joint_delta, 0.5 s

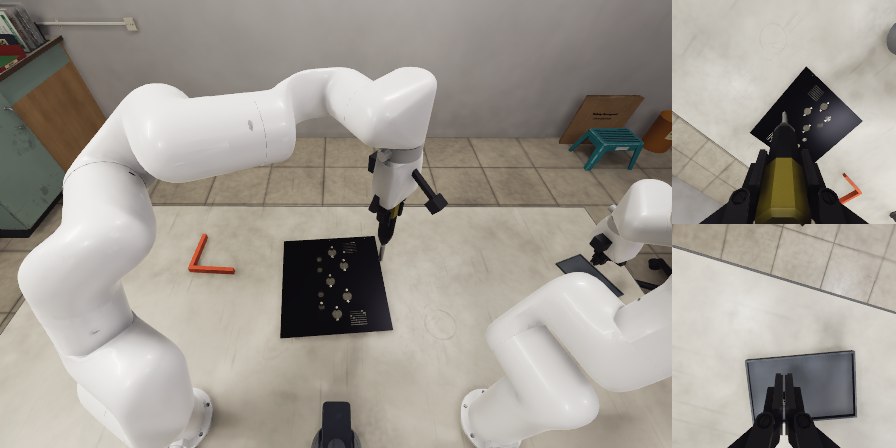R joints -72 27 28 116 -35 33 55, 447 -736 65, 6 -21 -98, -96 -27 0, 2. L joints 29 15 29 85 -7 81 103, 388 -111 317, 0 -1 -100, -71 71 -1, 33. Camera -82 0 806, 66 0 -75, 0 -100 0

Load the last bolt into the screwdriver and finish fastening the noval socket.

R456421619503696688402498 L500500500499500502500467
